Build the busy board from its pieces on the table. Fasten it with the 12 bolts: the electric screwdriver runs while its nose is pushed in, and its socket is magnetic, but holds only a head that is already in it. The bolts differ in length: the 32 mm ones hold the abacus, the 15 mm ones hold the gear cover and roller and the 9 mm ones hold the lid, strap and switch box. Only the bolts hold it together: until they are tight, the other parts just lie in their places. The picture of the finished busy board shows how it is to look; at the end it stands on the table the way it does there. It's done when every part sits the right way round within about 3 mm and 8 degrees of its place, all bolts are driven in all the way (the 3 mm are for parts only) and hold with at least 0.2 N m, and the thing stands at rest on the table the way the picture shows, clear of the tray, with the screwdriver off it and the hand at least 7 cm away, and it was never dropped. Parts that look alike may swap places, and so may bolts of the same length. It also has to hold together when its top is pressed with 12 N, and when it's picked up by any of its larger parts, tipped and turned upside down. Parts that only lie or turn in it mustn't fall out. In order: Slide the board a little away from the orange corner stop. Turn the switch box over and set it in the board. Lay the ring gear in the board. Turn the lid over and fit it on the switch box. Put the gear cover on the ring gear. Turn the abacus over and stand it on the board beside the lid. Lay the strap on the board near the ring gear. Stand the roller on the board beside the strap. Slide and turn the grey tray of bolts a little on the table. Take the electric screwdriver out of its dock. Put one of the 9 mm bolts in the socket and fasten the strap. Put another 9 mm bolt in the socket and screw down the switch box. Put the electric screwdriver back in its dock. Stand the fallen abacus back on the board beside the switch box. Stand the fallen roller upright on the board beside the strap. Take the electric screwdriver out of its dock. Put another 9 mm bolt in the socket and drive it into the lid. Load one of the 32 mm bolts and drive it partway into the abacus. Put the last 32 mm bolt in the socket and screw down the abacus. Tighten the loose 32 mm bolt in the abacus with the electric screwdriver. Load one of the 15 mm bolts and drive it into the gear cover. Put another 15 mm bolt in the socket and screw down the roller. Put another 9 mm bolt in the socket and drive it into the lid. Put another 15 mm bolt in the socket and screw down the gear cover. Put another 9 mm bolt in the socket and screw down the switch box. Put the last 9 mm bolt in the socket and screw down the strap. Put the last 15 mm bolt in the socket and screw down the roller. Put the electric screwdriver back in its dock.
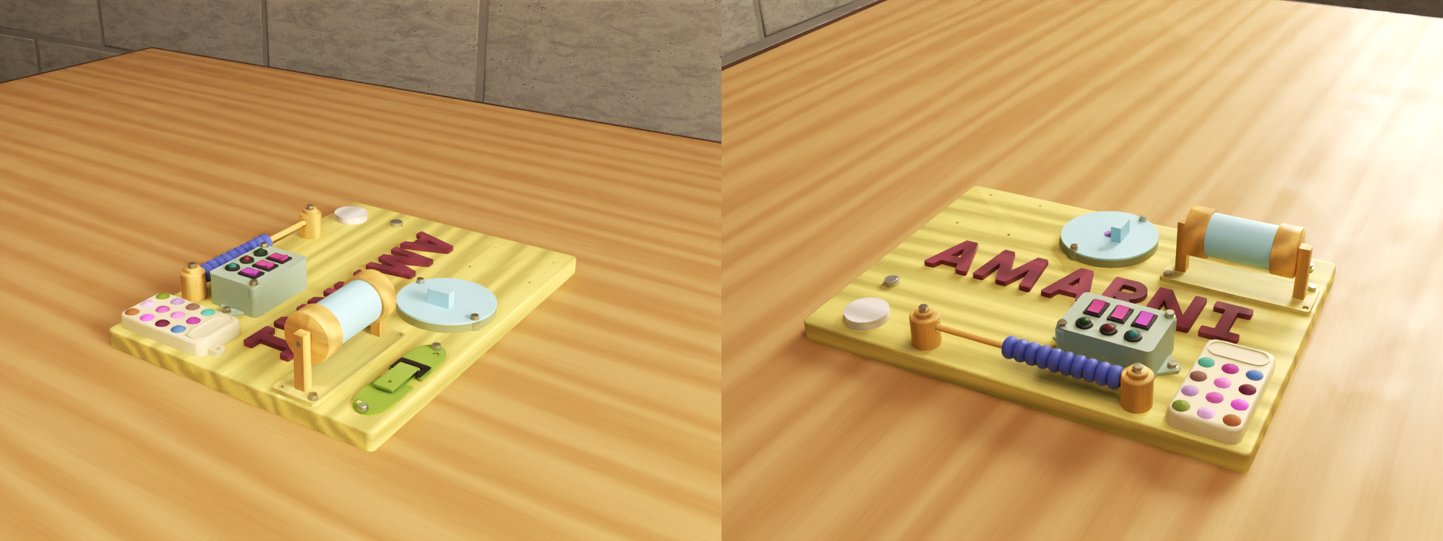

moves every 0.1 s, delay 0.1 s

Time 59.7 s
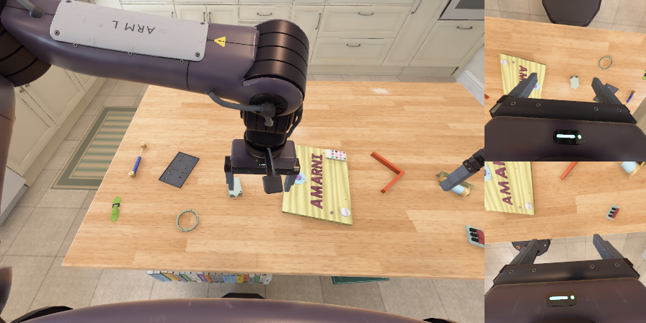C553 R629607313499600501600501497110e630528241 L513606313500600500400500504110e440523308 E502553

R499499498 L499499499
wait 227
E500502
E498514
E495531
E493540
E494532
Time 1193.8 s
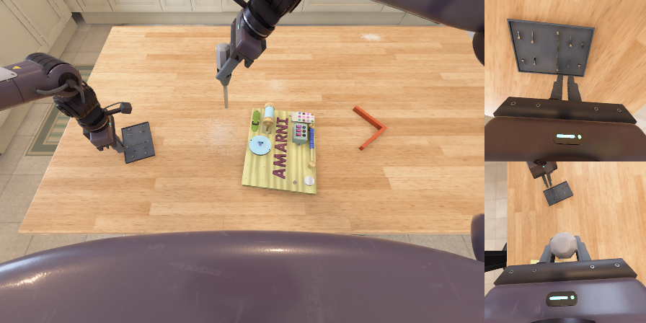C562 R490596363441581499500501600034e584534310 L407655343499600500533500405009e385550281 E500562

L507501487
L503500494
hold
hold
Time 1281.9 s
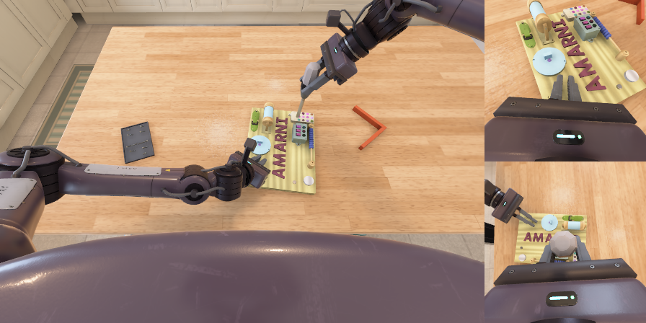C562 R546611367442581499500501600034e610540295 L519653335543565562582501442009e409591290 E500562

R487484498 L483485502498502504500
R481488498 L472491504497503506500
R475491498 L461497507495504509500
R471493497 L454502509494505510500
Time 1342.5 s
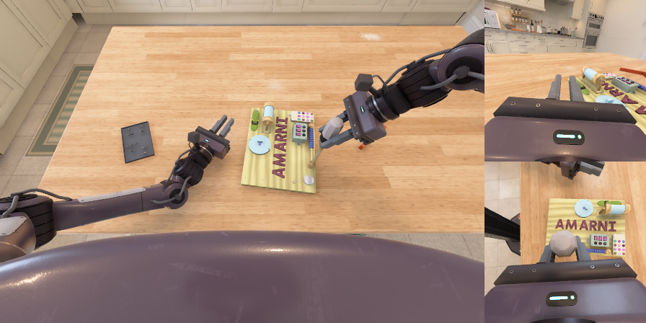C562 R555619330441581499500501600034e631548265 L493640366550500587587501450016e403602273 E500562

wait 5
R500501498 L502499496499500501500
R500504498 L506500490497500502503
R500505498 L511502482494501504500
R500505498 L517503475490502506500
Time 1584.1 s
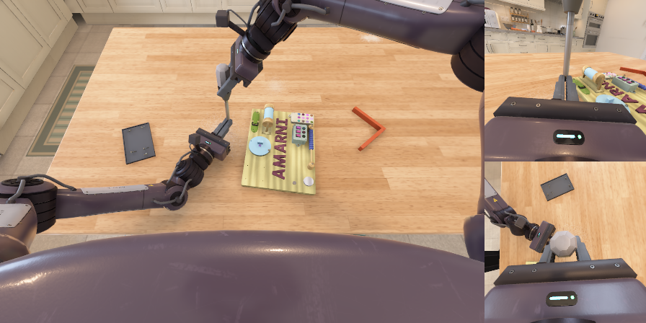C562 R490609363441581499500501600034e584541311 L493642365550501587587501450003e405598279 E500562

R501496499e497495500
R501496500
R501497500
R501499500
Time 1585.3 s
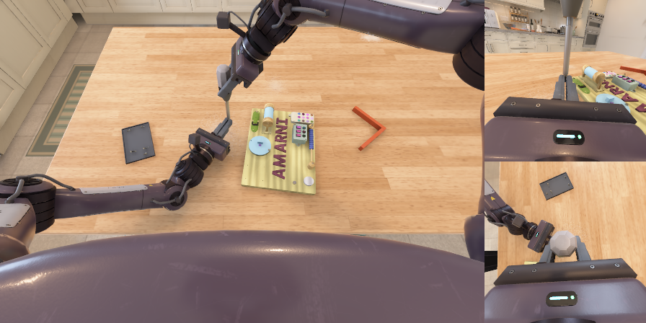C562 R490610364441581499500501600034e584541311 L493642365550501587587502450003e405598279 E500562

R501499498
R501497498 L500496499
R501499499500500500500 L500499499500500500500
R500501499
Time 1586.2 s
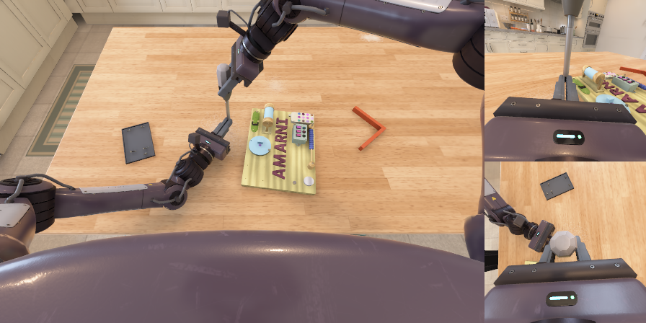C562 R490610364441581499499501600034e584541311 L493642365550501587587501450003e405598279 E500562

hold
hold
L500498499501500500515
R500498499 L500498499501500500513
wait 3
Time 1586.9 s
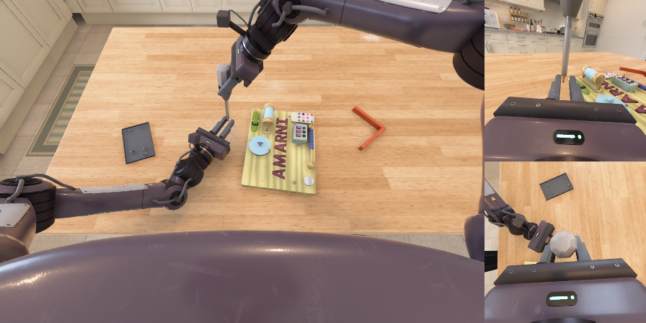C562 R490610364441581499499500600034e584541311 L493642365550501587587501450016e405598279 E500562

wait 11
R501497498
R501496498
R501493499
R501488499
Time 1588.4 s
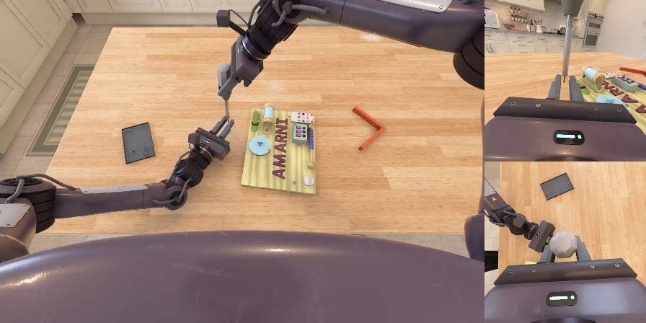C562 R490609364441581499499501600034e584540311 L493642365550501587587501450016e405598279 E500562

R500486499
R500488498
R500491499
hold
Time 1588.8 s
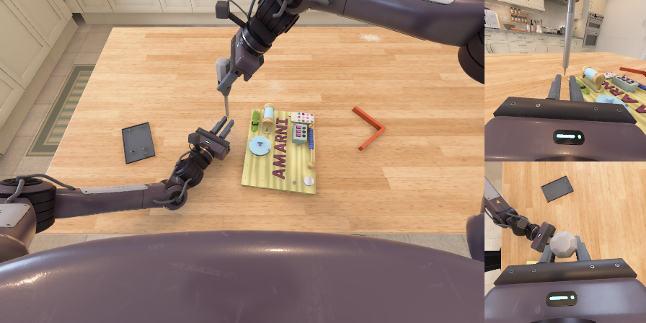C562 R490605364441581499499501600034e584538311 L493642365550501587587501450016e405598279 E500562

hold
hold
R501498498
hold
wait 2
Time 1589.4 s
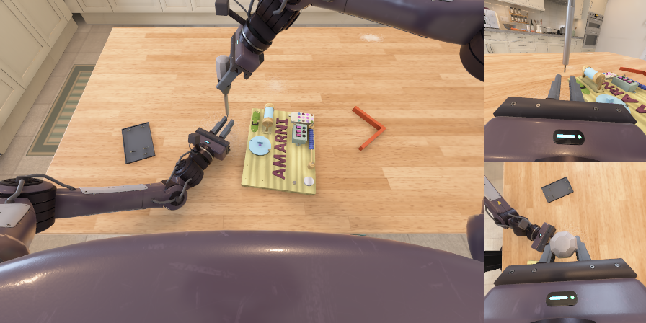C562 R490604364441581499499501600034e584538311 L493642365550501587587501450016e405598279 E500562

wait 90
R501498499
R505498502
R511498506
R520499512
R527499517
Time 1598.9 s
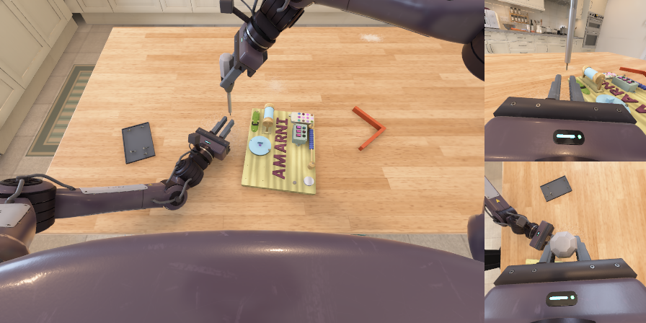C562 R493604366441581499499501600034e584538311 L493642365550501587587501450016e405598279 E500562

R532498521
R534497523
R536497524501501499500
R536498524
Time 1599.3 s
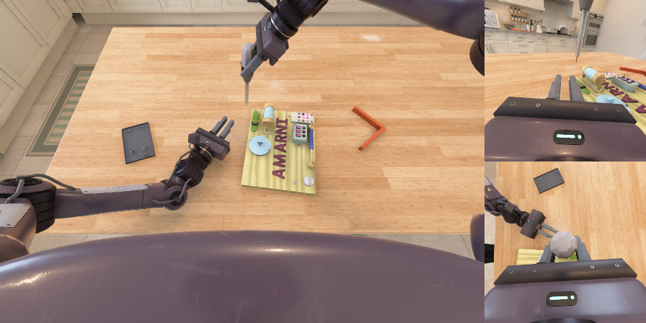C562 R507604376441581499499501600034e585537310 L493642365550501587587501450016e405598279 E500562

R532499522
R527502520
R520509514500500499500
R512516507
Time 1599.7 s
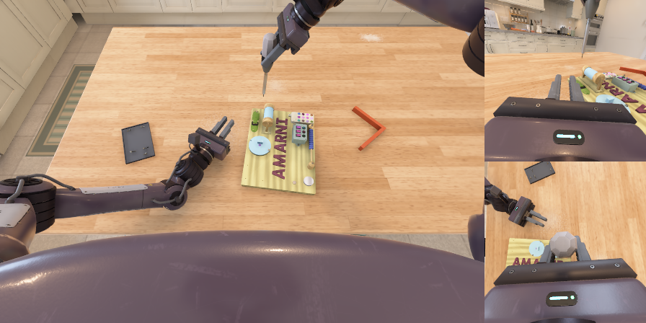C562 R520605386442581500500500600034e582536311 L493642365550501587587501450016e404598279 E500562

R506521502
R503524499
R502524498
R501521498
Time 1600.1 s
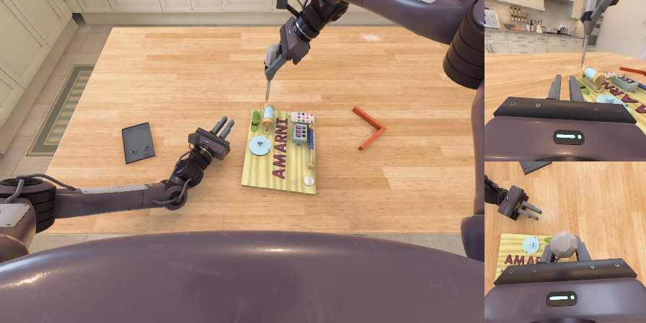C562 R522615388442582500500500600034e580541312 L493642365550501587587501450016e405598279 E500562

R500515498
R499511497
R499506498
R500503498
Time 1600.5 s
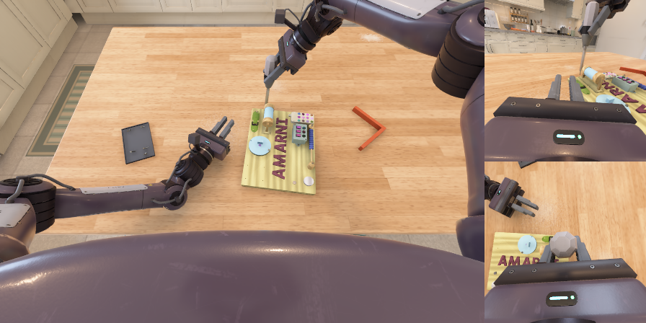C562 R522622388442582500500500600034e580545313 L493642365550501587587501450016e405598278 E500562

hold
hold
hold
hold
R500498498
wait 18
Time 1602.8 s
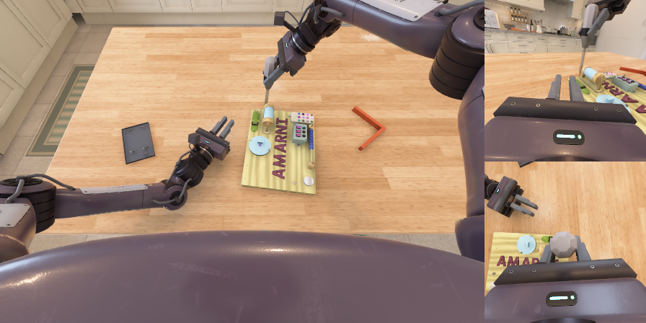C562 R522623388442582500500500600034e579546313 L493642365550501587587501450016e405598279 E500562

hold
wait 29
R501499498
hold
R501500498
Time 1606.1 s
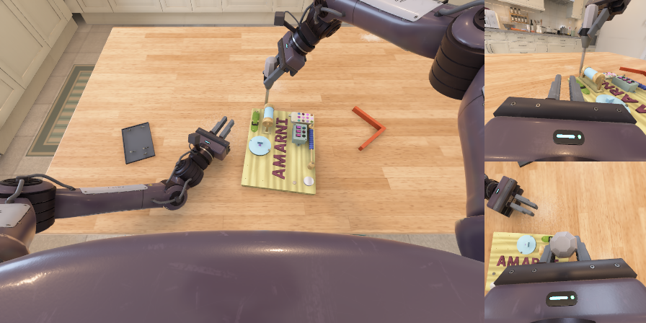C562 R522623388442582500500500600034e579546313 L493642365550501587587501450016e405598279 E500562

R501500498
R501500497
R501500497
R500501498
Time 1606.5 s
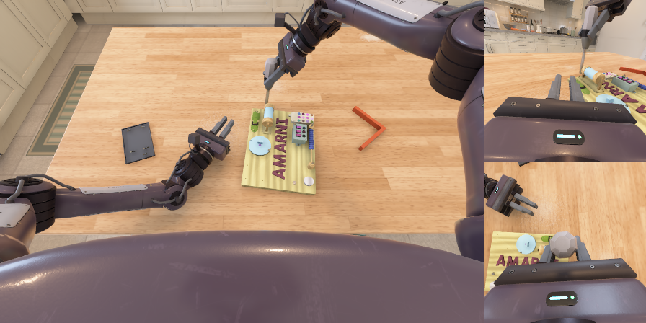C562 R522624388442582500500500600034e579546313 L493642365550501587587501450016e405598279 E500562

R500501498
hold
hold
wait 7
R500498498e498498500
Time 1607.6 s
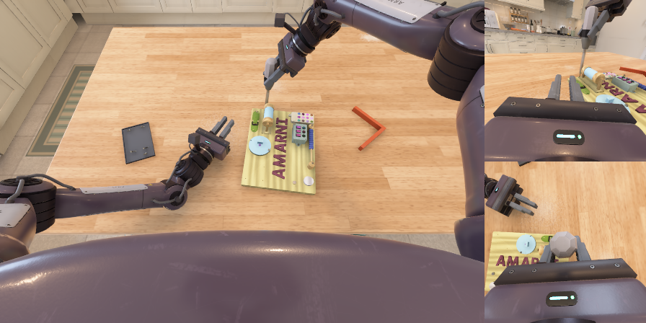C562 R522624388442582500500500600034e579546313 L493642365550501587587501450016e405598279 E500562

R500495498
R500494498
R499495497
R500498497
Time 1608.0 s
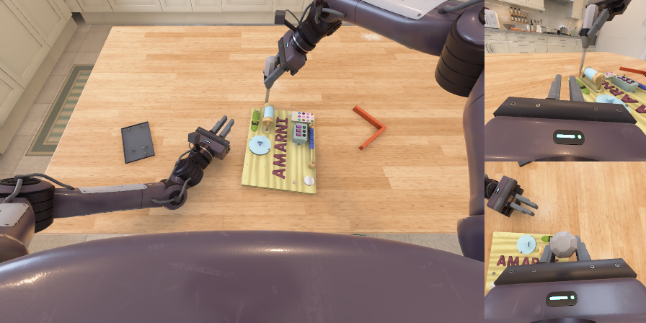C562 R522622388442582500500500600034e580544312 L493641365550501587587501450016e404597278 E500562

R500500498
R500501498
R500501498
R501500498
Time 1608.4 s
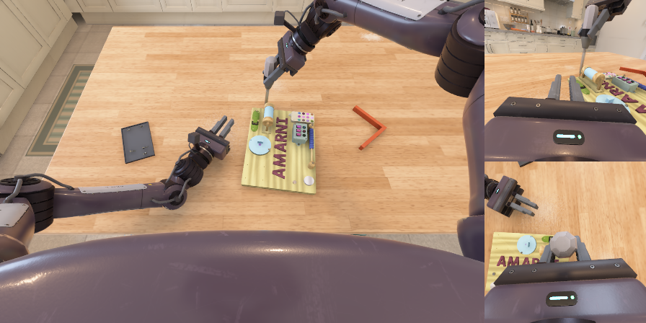C562 R522623388442582500500500600034e580545313 L493641365550501587587501450016e404597279 E500562

R501500498
hold
hold
hold
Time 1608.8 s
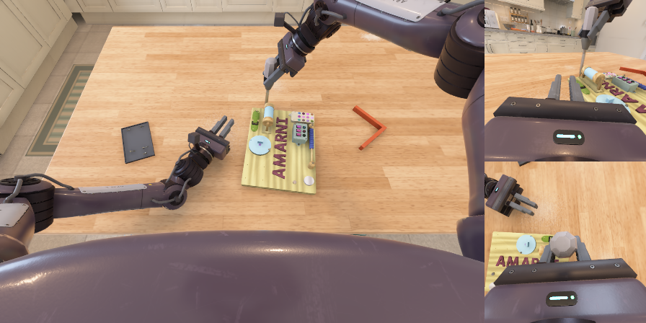C562 R522623388442582500500500600034e580545313 L493641365550501587587501450016e404597279 E500562

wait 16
R500499498 L502500497499500501500
R500500498 L505501492496501502500
R500502498 L509502486493501505503
R500503498 L515504478488501508500
R501503498 L521507470482502511496
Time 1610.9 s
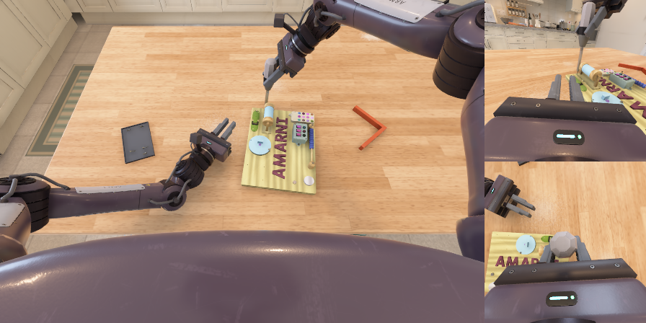C562 R522624388442582500500500600034e580545313 L495642362550508586586502449016e403596278 E500562

R501504498 L525508463479503513500
R501506497 L526507460478504514492e498487508
R501507497 L524507461478504514500
R501507498 L520507466481503512500
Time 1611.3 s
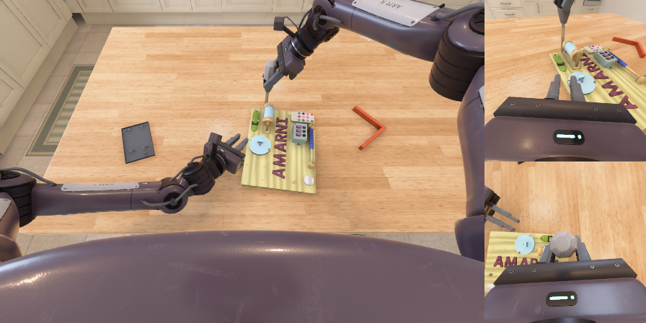C562 R522626388442582500500500600034e579547313 L505646348549542577584502445019e400592280 E500562

L514509474486502509500
L509510484491501506500
L505511491495501503500
R501505497 L502511497
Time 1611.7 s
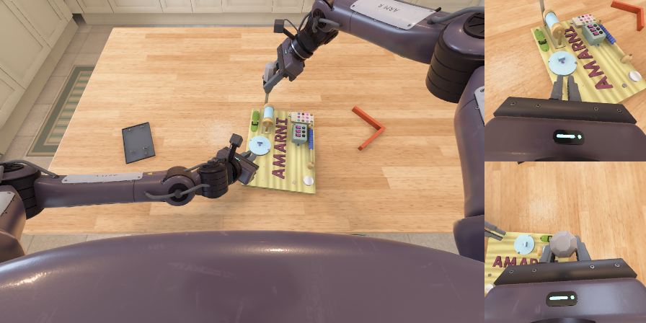C562 R522627388442581500500500600034e579548314 L512650337544563564582501443009e402592283 E500562

L501508499
L501505499
hold
hold
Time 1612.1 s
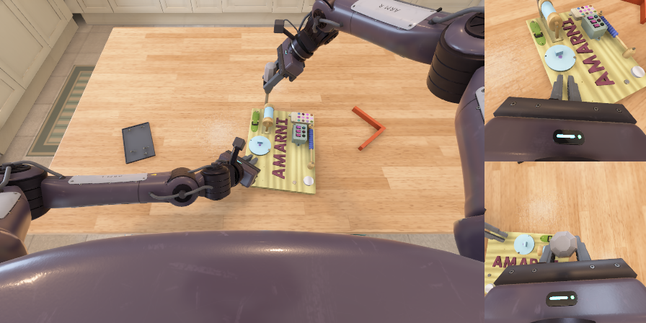C562 R522627388442581500500500600034e579548313 L513654336544565562582501442009e404593283 E500562

hold
R501505498
hold
R501506498
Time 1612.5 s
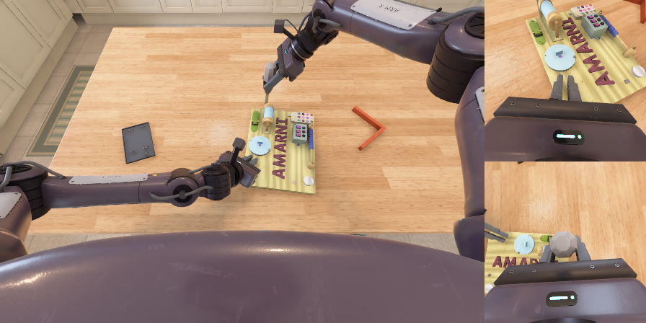C562 R522627388442581500500500600034e579548314 L513654336544565562582501442009e404593283 E500562

hold
hold
hold
hold
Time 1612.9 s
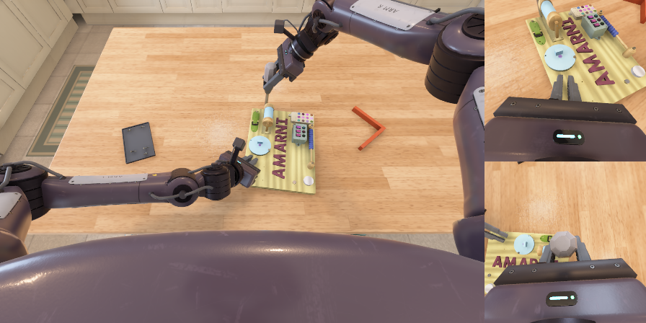C562 R522627388442581500500500600034e579548314 L513654336544565562582501442009e404593284 E500562

hold
hold
R501505497
hold
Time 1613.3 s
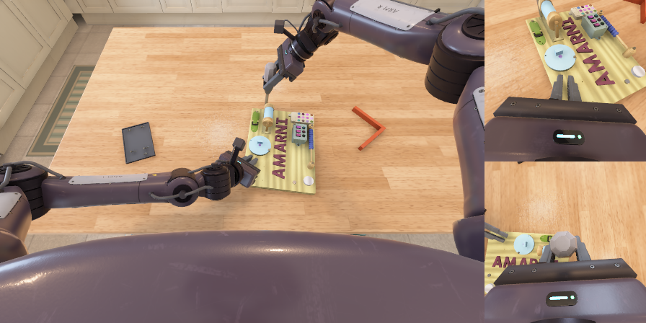C562 R522628388442581500500500600034e579548314 L513654336544565562582501442009e404593283 E500562

hold
hold
R500505498
hold
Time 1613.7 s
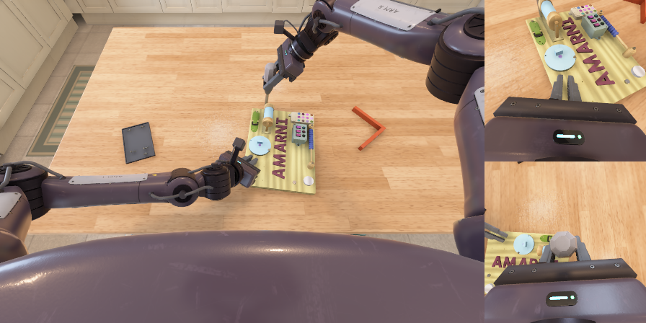C562 R522628388442581500500500600034e579548313 L513654336544565562582501442009e404593283 E500562

hold
R501505497
hold
hold
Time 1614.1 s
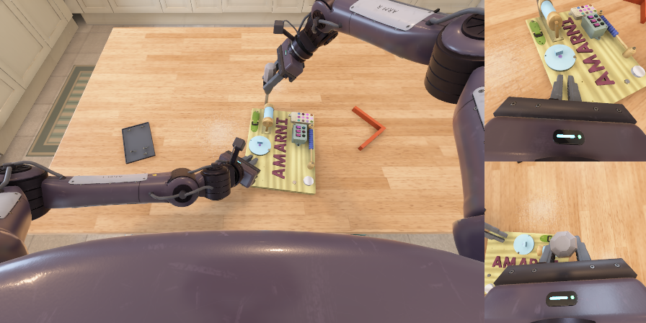C562 R522628388442581500500500600034e579548314 L513654336544565562582501442009e404593283 E500562

hold
hold
R501505497
hold
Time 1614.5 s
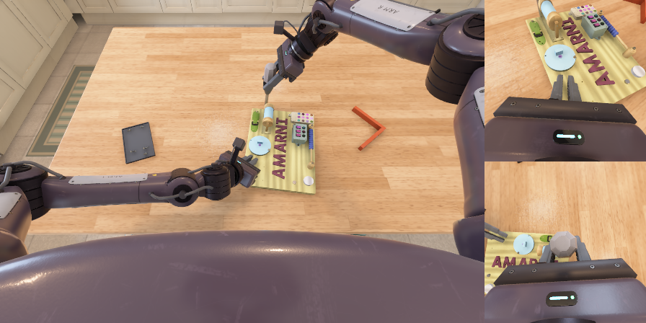C562 R522628388442581500500500600034e579548313 L513654336544565562582501442009e404593283 E500562

hold
R501505498
hold
R501505497
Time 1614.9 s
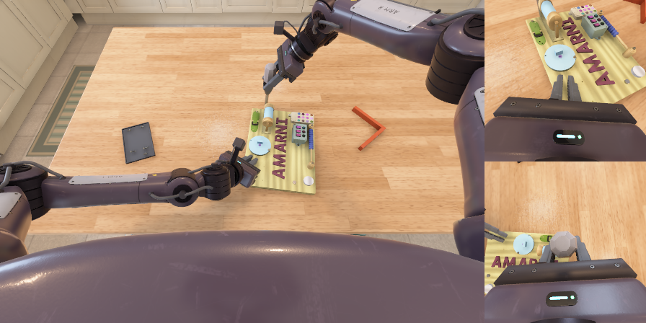C562 R522628388442581500500500600034e579548313 L513654336544565562582501442009e404593283 E500562

hold
R501505497
hold
R501505498
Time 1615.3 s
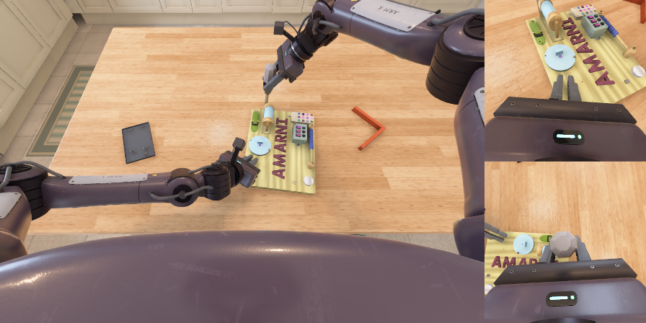C562 R522628388442581500500500600034e579548313 L513654336544565562582501442009e404593283 E500562

hold
hold
R500505497
hold
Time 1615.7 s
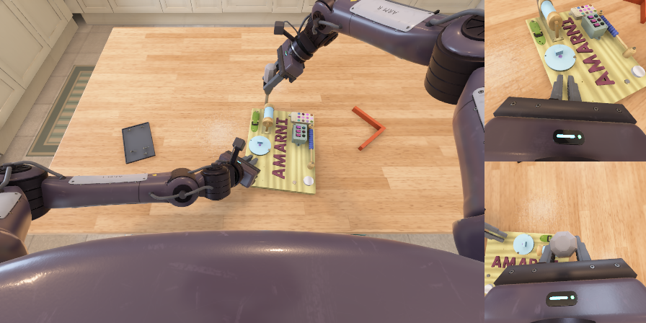C562 R522628388442581500500500600034e579548314 L513654336544565562582501442009e404593283 E500562

R501505498
hold
R501505497
hold
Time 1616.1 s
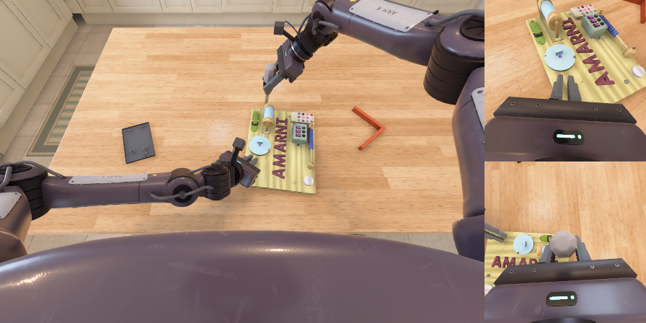C562 R522628388442581500500500600034e579548314 L513654336544565562582501442009e404593283 E500562

hold
hold
hold
hold
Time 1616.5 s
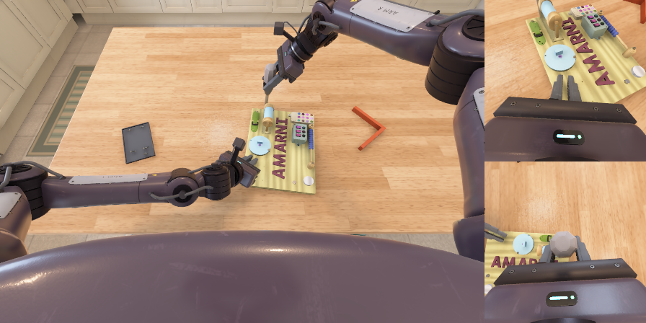C562 R522628388442581500500500600034e579548313 L513654336544565562582501442009e404593283 E500562

hold
hold
hold
hold
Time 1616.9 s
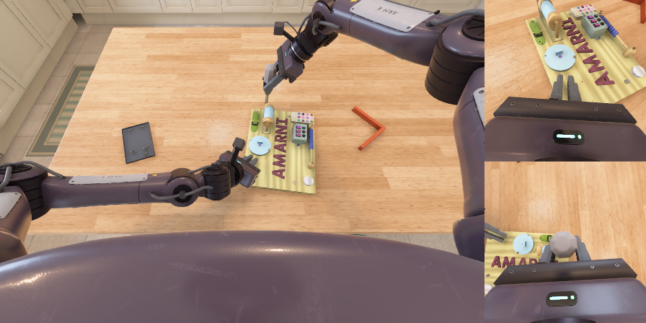C562 R522628388442581500500500600034e579548313 L513654336544565562582501442009e404593283 E500562

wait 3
L500501500
R500504498 L500502500
R500503498 L500504499
R500501498 L500505499
R500500498 L500504500
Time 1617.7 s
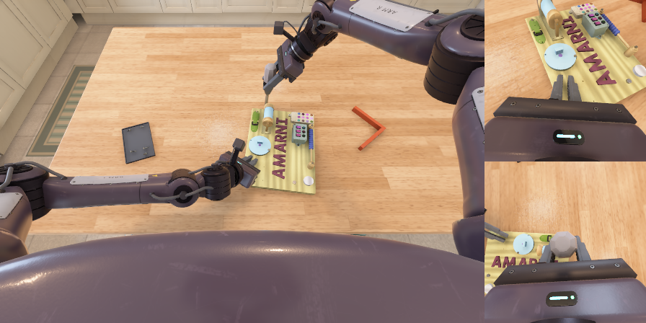C562 R522628388442581500500500600034e579548314 L512656336543565562582501442009e404593283 E500562

R499500498 L500503499
R500500498 L499503499
R500499498 L499503499
R500499498 L499504498
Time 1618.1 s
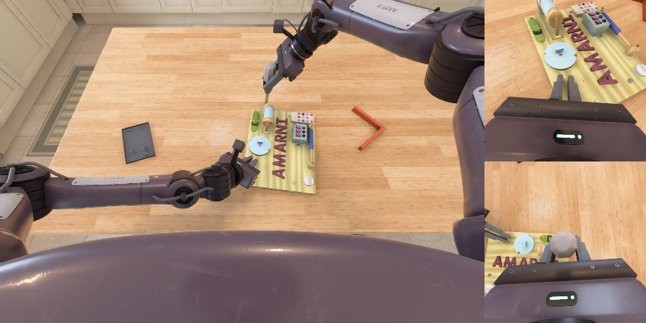C562 R522627388442582500500500600034e578548313 L512656336544564563581501442009e404594283 E500562

R500498498
R500497498 L499505498
R500495498
R500490498
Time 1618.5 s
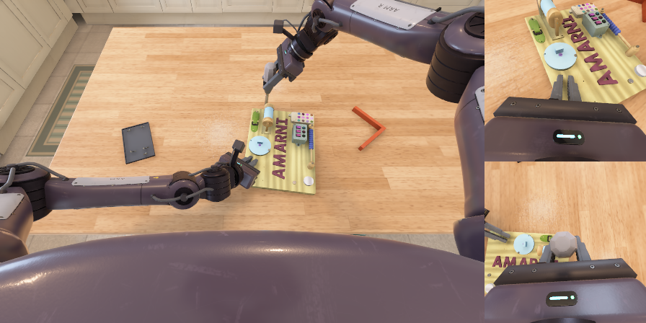C562 R522627388442582500500500600034e579547313 L513656336544564563582501442009e404594283 E500562

R500485498
R500487498
R500491499
R500495500
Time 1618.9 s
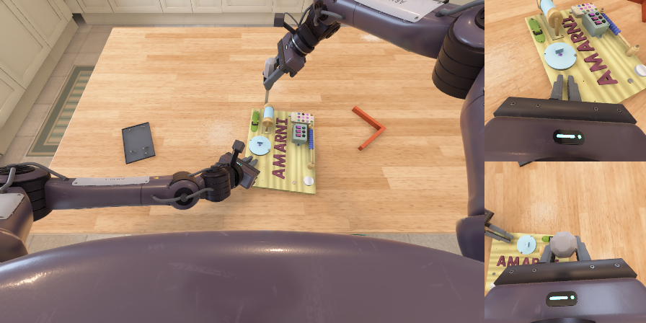C562 R522623388442582500500500600034e580545313 L513656336544564563582501442009e404594283 E500562

R500497499
hold
hold
hold
hold
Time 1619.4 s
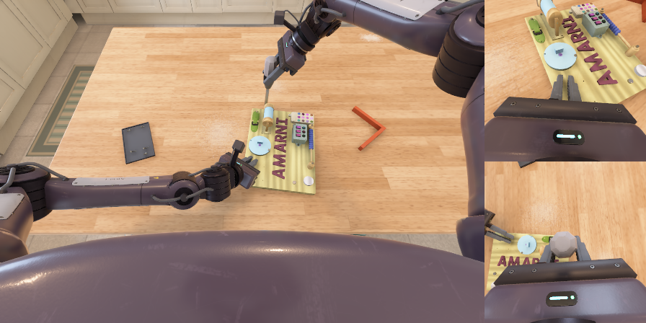C562 R522622388442582500500500600034e579545313 L513656336544564563582501442009e404594283 E500562

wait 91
R500496498 L498503498
R500493498 L498501498
R500488498 L499497499
R500484498 L499493499
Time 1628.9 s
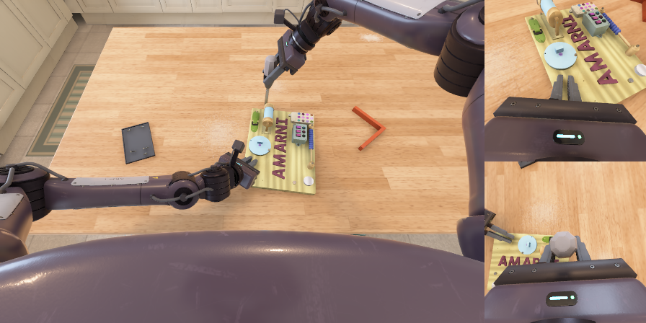C562 R522621388442582500500500600034e580544313 L512656336544564563581501442009e404594283 E500562

R500480497 L499486500
R500480496 L496483500500500501500
R500479498 L488484502499501503500
R500480499 L479489505497502505500
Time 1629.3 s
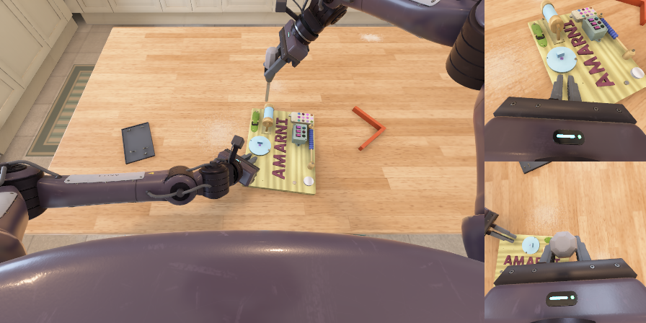C562 R522614387442582500500500600034e581540312 L511651336543565562581501442009e402592283 E500562

R499481499 L470494508496503507500
R498482497 L462499510495504508500
R494484494 L457502511495505509500
R490487490 L456504512495505510500
